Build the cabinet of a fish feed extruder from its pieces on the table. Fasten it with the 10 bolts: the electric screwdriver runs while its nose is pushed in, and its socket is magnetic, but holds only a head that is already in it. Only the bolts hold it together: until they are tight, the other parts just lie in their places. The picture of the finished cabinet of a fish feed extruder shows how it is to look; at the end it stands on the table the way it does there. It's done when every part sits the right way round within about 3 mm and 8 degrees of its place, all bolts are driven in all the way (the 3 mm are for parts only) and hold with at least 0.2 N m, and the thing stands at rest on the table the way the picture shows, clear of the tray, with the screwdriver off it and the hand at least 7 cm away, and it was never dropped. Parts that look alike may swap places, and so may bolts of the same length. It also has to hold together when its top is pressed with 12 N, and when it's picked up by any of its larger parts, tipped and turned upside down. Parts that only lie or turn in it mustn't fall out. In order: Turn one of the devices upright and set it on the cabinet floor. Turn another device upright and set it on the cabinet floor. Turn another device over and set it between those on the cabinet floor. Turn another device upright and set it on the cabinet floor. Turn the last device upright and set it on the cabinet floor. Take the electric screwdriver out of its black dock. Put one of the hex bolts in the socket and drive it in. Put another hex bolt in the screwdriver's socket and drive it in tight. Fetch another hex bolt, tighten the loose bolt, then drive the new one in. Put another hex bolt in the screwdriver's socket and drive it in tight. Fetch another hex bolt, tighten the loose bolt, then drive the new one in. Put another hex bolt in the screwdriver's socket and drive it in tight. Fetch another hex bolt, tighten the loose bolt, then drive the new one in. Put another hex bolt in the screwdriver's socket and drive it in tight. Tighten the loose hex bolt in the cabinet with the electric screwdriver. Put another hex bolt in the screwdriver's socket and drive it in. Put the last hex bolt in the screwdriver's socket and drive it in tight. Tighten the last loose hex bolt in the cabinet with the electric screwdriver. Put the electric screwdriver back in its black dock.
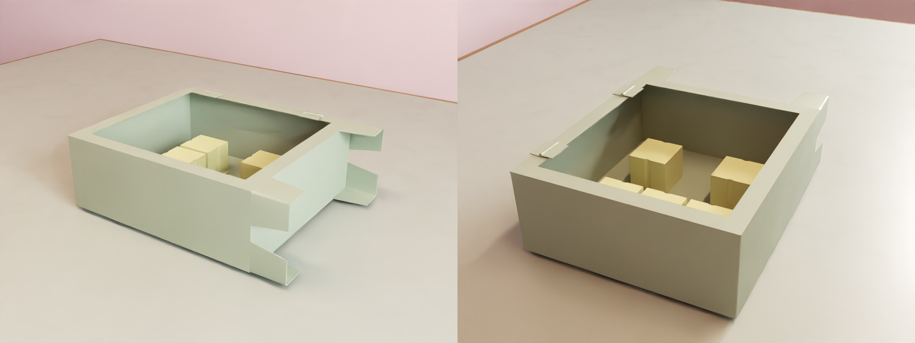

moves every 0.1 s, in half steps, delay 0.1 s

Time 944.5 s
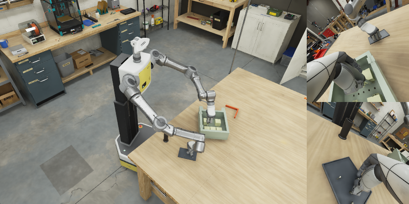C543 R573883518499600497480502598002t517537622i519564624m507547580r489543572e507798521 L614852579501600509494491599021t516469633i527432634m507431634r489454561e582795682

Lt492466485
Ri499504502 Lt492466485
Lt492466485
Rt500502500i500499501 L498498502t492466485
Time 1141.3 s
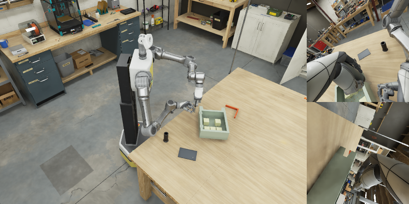C543 R588849605579527445559494581000t519546622i520555623m507548569r489546561e486839540 L584815595502600509515491599021t516469633i527433634m507430634r489454560e580778701

Rt500505498 Lt492466486
Rt500505498 Lt492466486
Rt500505498 Lt492466485
Rt500505498 Lt492466485
Rt500505498 Lt492466486
Rt500505498 Lt492466486
Rt500505498 Lt492466486
Rt500505498 Lt492466486
Rt500505498 Lt492466486
Rt500505498 Lt492466486
Rt500505498 Lt492466486
Rt500505498 Lt492466486
Rt500505498 Lt492466486
Rt500505498 Lt492466486
Rt500505498 Lt492466486
Rt500505498 Lt492466486
Rt500505498 Lt492466486
Rt500505498 Lt492466486
Rt500505498 Lt492466486
Rt500505498 Lt492466486
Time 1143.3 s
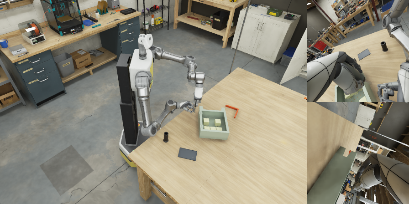C543 R588849605579527445559494581000t519546622i520555623m507548569r489546561e486839540 L584815595502600509515491599021t516469633i527433634m507430634r489454560e580778701

Rt500505498 Lt492466486
Rt500505498 Lt492466486
Rt500505498 Lt492466486
Rt500505498 Lt492466486
Rt500505498 Lt492466486
Rt500505498 Lt492466486
Rt500505498 Lt492466486
Rt500505498 Lt492466486
Rt500505498 Lt492466486
Rt500505498 Lt492466486
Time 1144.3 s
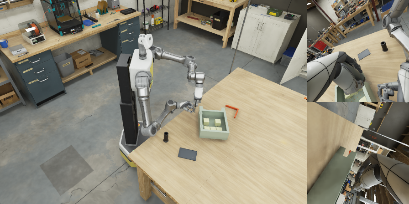C543 R588849605579527445559494581000t519546622i520555623m507548569r489546561e486839540 L584815595502600509515491599021t516469633i527433634m507430634r489454560e580778701

Rt500505498 Lt492466486
Rt500505498 Lt492466486
Rt500505498 Lt492466486
Rt500505498 Lt492466486
Rt500505498 Lt492466486
Rt500505498 Lt492466486
Rt500505498 Lt492466486
Rt500505498 Lt492466486
Rt500505498 Lt492466486
Rt500505498 Lt492466486
Rt500505498 Lt492466486
Rt500505498 Lt492466486
Rt500505498 Lt492466486
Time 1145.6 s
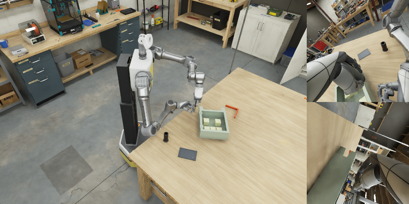C543 R588849605579527445559494581000t519546622i520555623m507548569r489546561e486839540 L584815595502600509515491599021t516469633i527433634m507430634r489454560e580778701

Rt500505498 Lt492466486
Rt500505498 Lt492466486
Rt500505498 Lt492466486
Rt500505498 Lt492466486
Rt500505498 Lt492466486
Rt500505498 Lt492466486
Rt500505498 Lt492466486
